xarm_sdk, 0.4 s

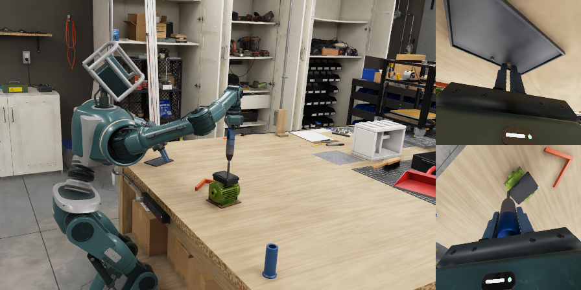R 505 -240 305, 0 0 -100, 34 94 0, 35. L 490 422 18, 37 -35 -86, 68 73 0, 9. Base. Camera -415 -1737 795, 48 83 -28, 87 -48 6
right.set_servo_cartesian([505.1, -239.7, 304.8, -180.0, -0.1, 160.3])
right.set_gripper_position(271)
left.set_servo_cartesian([490.2, 421.8, 18.4, -179.8, 30.2, 136.9])
left.set_gripper_position(70)
base.move(0.0, 0.0, 0.0)

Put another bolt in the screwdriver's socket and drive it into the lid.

right.set_servo_cartesian([503.8, -239.7, 304.1, -180.0, 0.0, 160.3])
right.set_gripper_position(1)
left.set_gripper_position(74)
base.move(0.0, -0.2, 0.0)
